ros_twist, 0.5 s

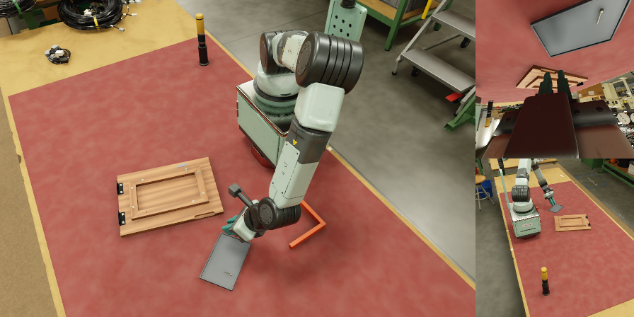R 327 224 847, 28 -51 -81, 87 48 0, 14. Camera 552 655 1690, -33 -57 -76, -86 51 -1

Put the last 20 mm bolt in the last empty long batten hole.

twist: {linear: {x: 0.021, y: 0.204, z: -0.030}, angular: {x: -0.60, y: -0.39, z: 0.13}}
gripper: {position: 0.017}
